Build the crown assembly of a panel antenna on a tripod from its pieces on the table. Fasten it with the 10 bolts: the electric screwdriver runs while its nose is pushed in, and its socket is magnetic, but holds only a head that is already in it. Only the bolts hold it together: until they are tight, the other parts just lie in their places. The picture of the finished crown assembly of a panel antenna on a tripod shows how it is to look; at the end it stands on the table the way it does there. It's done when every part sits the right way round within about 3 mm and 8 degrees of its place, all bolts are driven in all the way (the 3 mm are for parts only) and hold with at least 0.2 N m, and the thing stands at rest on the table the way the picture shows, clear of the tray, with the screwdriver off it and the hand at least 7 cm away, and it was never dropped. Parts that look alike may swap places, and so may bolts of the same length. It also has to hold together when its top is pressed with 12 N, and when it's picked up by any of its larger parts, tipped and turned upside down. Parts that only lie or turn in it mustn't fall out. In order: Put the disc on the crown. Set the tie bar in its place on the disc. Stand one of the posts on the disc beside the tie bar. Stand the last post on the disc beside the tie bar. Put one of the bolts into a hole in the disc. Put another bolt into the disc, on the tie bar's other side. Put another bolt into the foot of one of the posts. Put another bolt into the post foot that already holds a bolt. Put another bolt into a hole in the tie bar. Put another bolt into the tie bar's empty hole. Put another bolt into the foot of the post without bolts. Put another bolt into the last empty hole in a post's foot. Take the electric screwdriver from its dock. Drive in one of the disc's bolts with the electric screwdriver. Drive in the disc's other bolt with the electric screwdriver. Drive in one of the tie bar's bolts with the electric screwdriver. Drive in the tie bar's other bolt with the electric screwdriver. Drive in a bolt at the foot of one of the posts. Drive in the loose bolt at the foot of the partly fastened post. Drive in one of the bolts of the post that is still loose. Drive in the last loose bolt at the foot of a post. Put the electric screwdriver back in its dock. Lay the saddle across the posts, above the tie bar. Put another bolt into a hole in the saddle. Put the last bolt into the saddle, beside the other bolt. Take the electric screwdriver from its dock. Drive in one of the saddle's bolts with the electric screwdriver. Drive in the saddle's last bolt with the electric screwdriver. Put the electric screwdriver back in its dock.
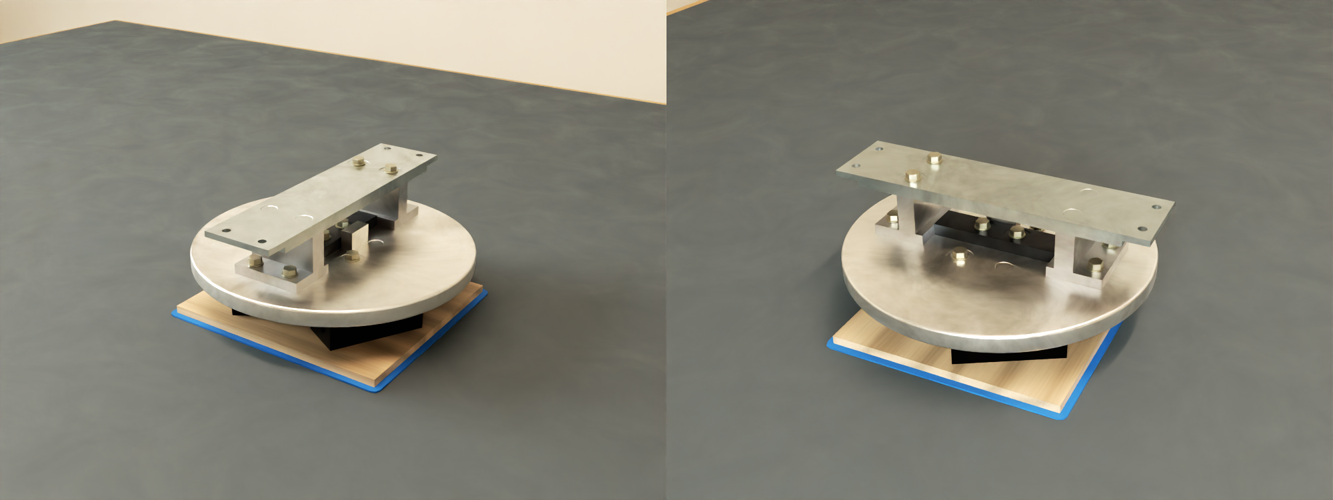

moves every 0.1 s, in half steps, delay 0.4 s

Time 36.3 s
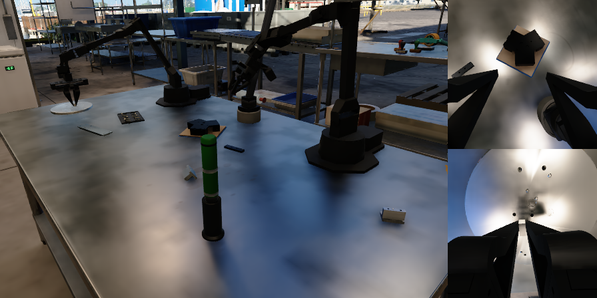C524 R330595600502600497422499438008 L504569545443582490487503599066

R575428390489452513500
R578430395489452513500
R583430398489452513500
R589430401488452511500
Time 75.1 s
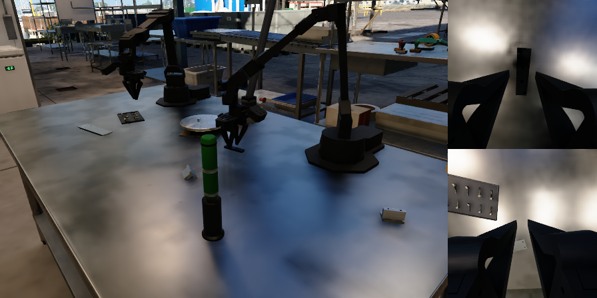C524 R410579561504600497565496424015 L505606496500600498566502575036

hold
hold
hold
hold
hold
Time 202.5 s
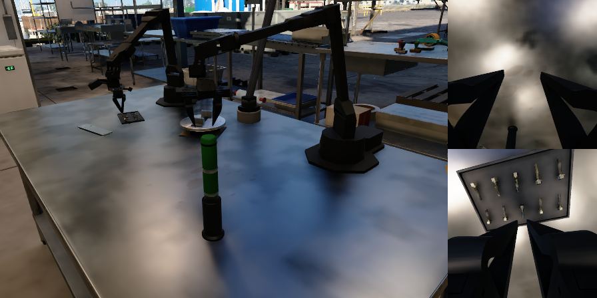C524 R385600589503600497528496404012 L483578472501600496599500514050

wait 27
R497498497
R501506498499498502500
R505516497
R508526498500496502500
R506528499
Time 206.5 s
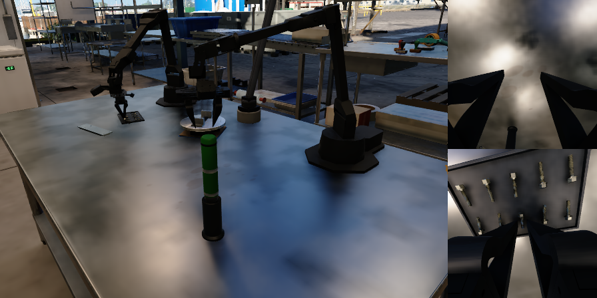C524 R386607589502600497529497404012 L483579472501600496599499513050

hold
hold
hold
hold
hold
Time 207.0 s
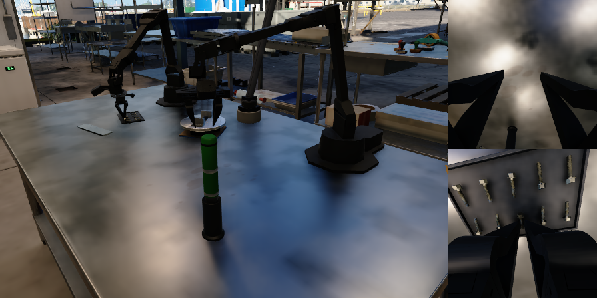C524 R387607588502600497530496405004 L483579472501600496599499513050

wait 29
R497496503 L496492501500500502497
R495480497499500502500 L489488507500498502500
R493458489495500503500 L479480515501494504493
R504450472493506497500 L460468530501488504500
R517446449489512488500 L445458544501482506489
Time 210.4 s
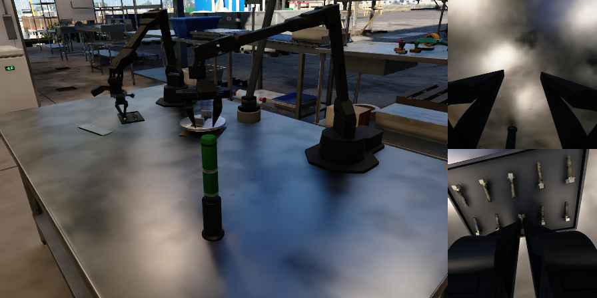C524 R387607588502600497530496405003 L483579472501600496599499513050

R538458425487518478500 L435450563501476506500
R554468407484522469500 L428444577501472506488
R564478398485524462500 L429442589501468506500
R567480394484524461500 L433444598501466506500
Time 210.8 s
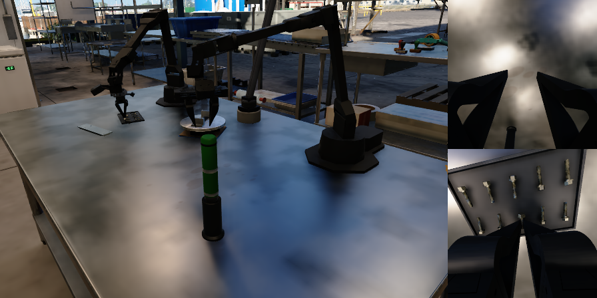C524 R387605588503600497529497404003 L481578473502600496599499517040

R569476393484524461500 L442446602501466506500
R571472393486522458500 L453448604501466506500
R574468394485520456500 L466452600501468504500
R574464394487520456500 L477456594501470504500
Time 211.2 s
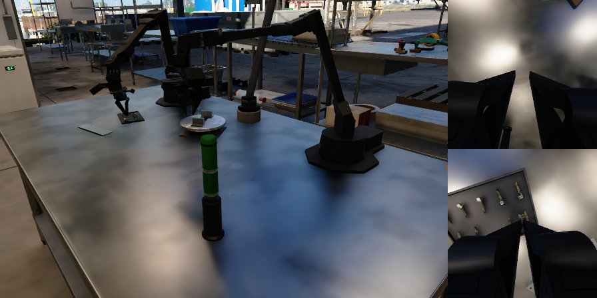C524 R395601576518598490516487402003 L470572483501600496594500533019

R574460396487518456500 L487464575501476504503
R576456398489516453500 L493470557501482506500
R579450401489514453500 L498476533501488506496
R578446403488514451500 L497480515
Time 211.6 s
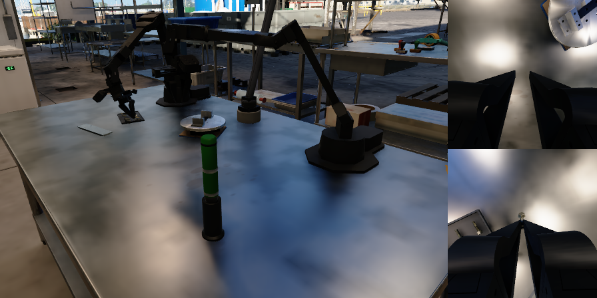C524 R406598561538590481499480402003 L462565499501600496585501552019

R577442408488512451500
R575440410490510451500
R574438415490510451500
R575434416490508451500 L498484500
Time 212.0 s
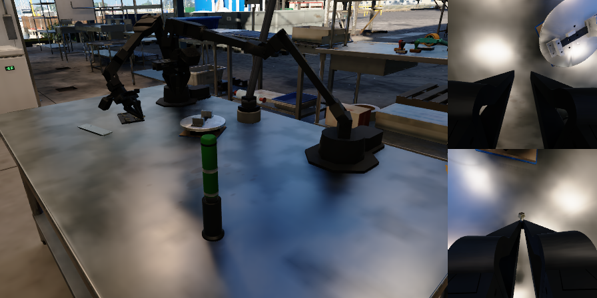C524 R419594546557577472484478404003 L461563510501600496578502562021

R572430421490506451500
R569428426490504451500
R566426431492502448500
R565424435492500448500
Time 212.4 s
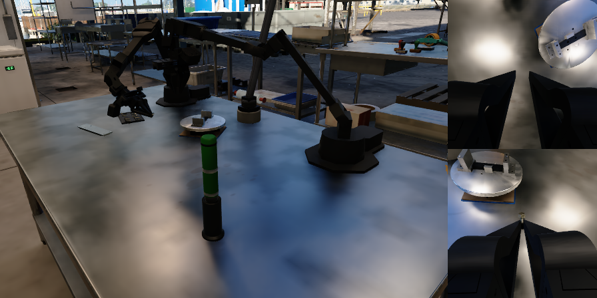C524 R431587532574558466471481406003 L461563511501600496578502563018

R568428439491500453500
R571434444491500461500
R569450451493500471500
R561466461
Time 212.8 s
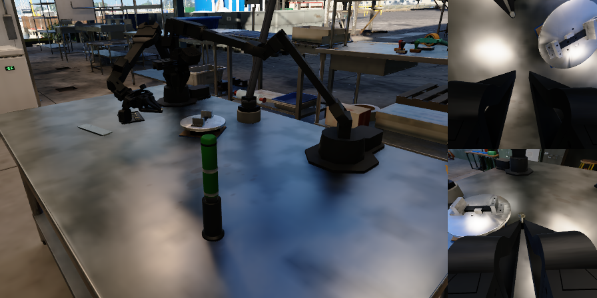C524 R442578521586535462464488408003 L461563511501600496578502563018

R539476474
R519480483
hold
hold
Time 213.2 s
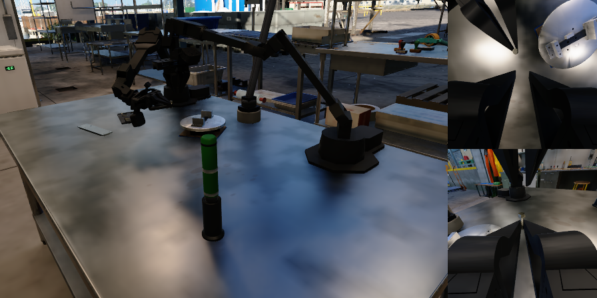C524 R453571513591514462462495408003 L461563511500600496578502563018

hold
hold
hold
hold
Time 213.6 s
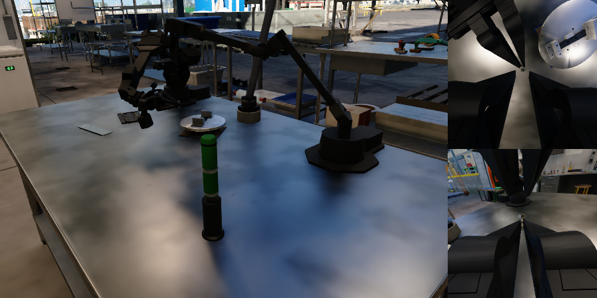C524 R458570510592511462462497408003 L461563511500600496578502563018

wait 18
L498482500
L500478498502500508500
L501480498
L501490496504500509500
L501488496
L501486496
L501484496
L501476498
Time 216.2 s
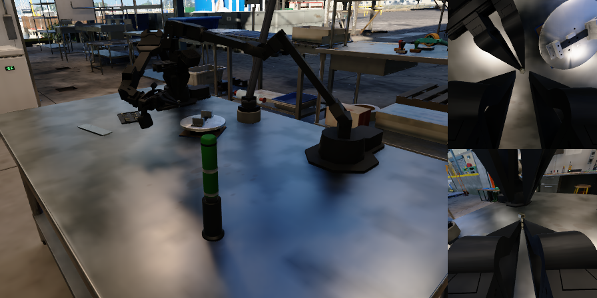C524 R458570510592511462462497408003 L460565511501600496578502563018

hold
hold
hold
hold
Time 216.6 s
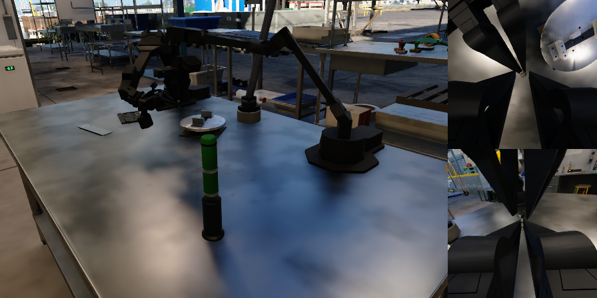C524 R458570510592511462462496408003 L460569510500600497578502563018

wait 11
L501462498502500508482
hold
hold
hold
hold
hold
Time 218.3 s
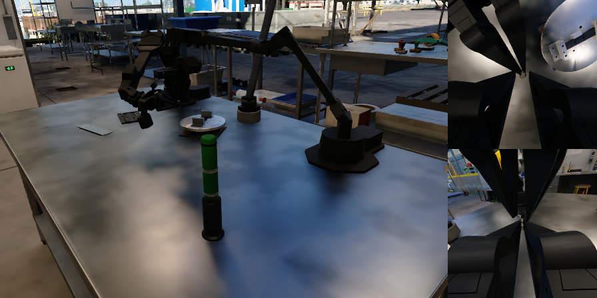C524 R458570510592511462462496408003 L460569510500600497578502563018

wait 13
R499482496496502499515
R499482496496502499513
hold
hold
R498480499 L500462500
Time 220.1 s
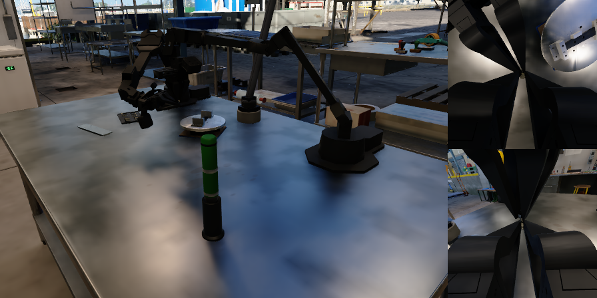C524 R458570510592511462462496408003 L461569510500600497578502563008

R485472506494500501500 L499460502501500506500
R469468516493498504500 L503458512501496506500
R447474529492498510500 L515462536504490507500
R430482541492500520503 L530480565505482511500
R427492548493502532500 L548498591505478513500
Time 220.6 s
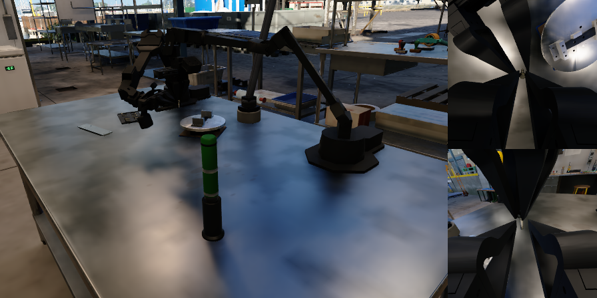C524 R458570510592511461461496408016 L461569510500600497578502563008

R435502555495502540497 L563506608508476515500
R444512559497500546500 L575516608508474515500
R449518561497498550500 L578526597507474513500
R448518566497496550500 L573530575506476509500
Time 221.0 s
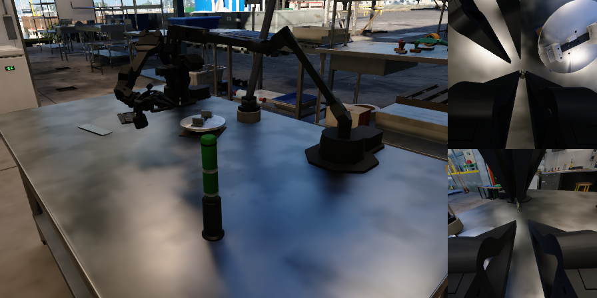C524 R452573513591515462463495407017 L462568513500600497573502568008

R444516569497496550500 L560534554503482505500
R441516572497494550500 L538542530502490501500
R437516574497492550500 L517546512500496500500
R436516579499490549503 L505538503500498500500
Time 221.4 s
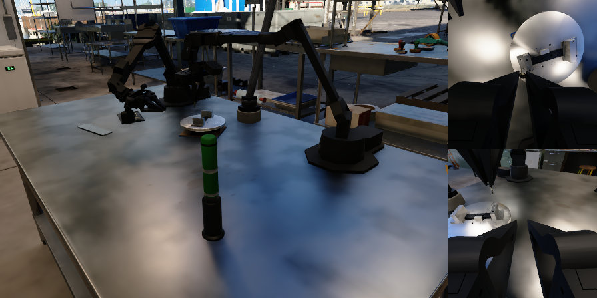C524 R442579522586536463465488407014 L473576530497600498562503579008

R433514582499490549500 L500534500
R434514586499488549496
R432512586499488549500 L499508502
R432510588501486547500
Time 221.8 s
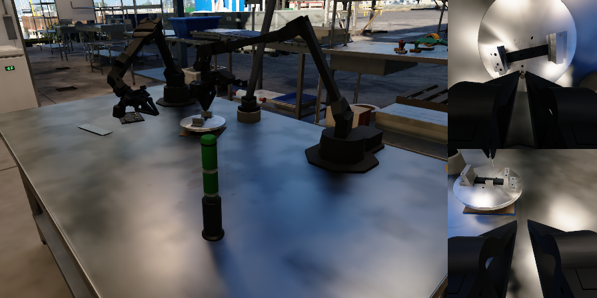C524 R433586534575558467473482406014 L481586537498600497556503583008

R433508590501484547500
R433506592501482547500
R433504592501480547500
R433502592503478547500
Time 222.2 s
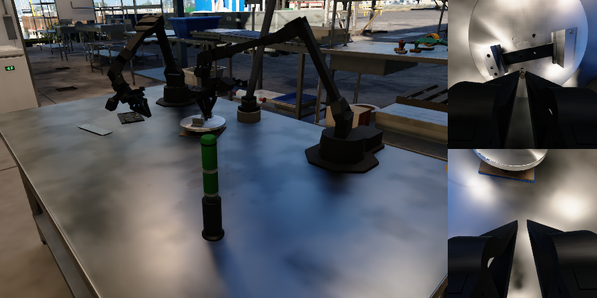C524 R423593548559576474485479404012 L482591537499600497555503583008

R433502592504478544500
R436500593504476544500
R437498591506476542500
R441496588506476542500
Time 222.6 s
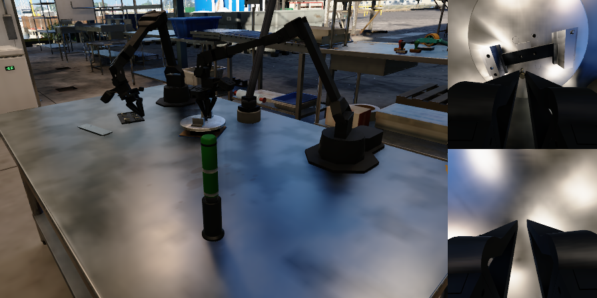C524 R413597563541589481500480402012 L482591537499600497555503583008

R445494581505476538500
R454492566503480532500
R464490550504484524500
R478488528502490516500
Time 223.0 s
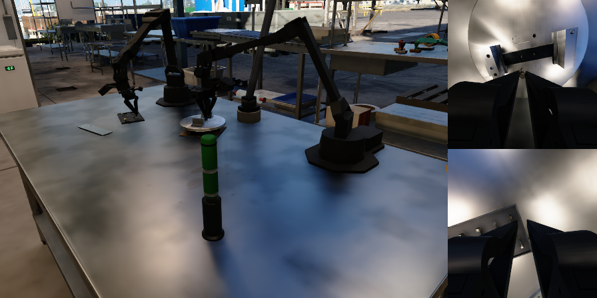C524 R403599579521597490517486402012 L482591537499600497555503583008

R489488513
hold
hold
hold
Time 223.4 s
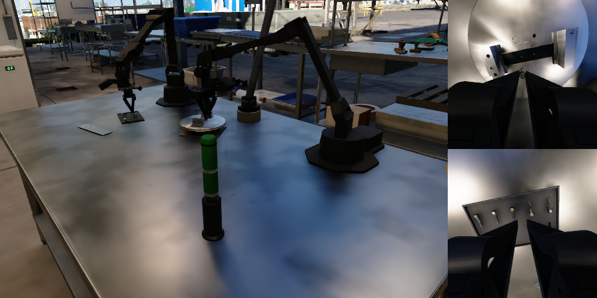C524 R396600591505600496530495405012 L482591537499600497555503583008

hold
hold
hold
hold
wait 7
